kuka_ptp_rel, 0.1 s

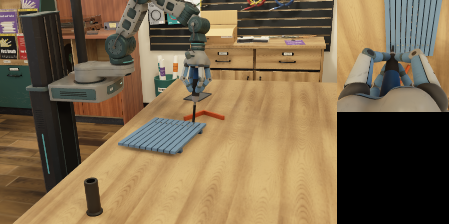R joints -7 10 23 104 23 52 -147, 598 -90 942, -3 -24 -97, -58 79 -18, 24, tips 0 -22 155, 20 0 155, 0 21 155, -21 0 155. Torso joints 597. Base. Camera 994 -1666 1400, -30 90 -32, 95 30 -5

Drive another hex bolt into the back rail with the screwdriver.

PTP_REL {A1 -0.03, A2 -0.01, A3 0.05, A4 0.05, A5 -0.04, A6 -0.09, A7 0.09}
GRIP(9.2)
SET_thumb({thumb_x 0.0, thumb_y 0.0, thumb_z 0.9})
SET_middle({middle_x 0.0, middle_y 0.0, middle_z 1.0})
SET_ring({ring_x 0.0, ring_y 0.0, ring_z 1.0})
